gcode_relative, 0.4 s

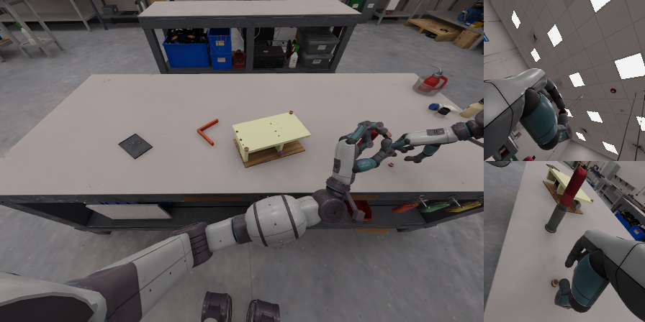R 719 -592 53, -2 2 -100, 34 94 1, 15, tips 24 33 133, 26 83 135, 9 54 93. L 573 -326 297, 44 -78 45, -52 -63 -58, 4, tips 24 -41 133, 27 -74 135, 9 -56 79. Base. Head 8 54. Camera 215 10 599, 58 8 -81, 14 -99 0

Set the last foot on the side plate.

T1 G91 G1 X0.7 Y-0.6 Z-16.4 A-0.2 B-0.7 C0.4 S15.2
T2 G91 G1 X0.0 Y0.0 Z0.0 A0.0 B0.0 C0.0 S0.5
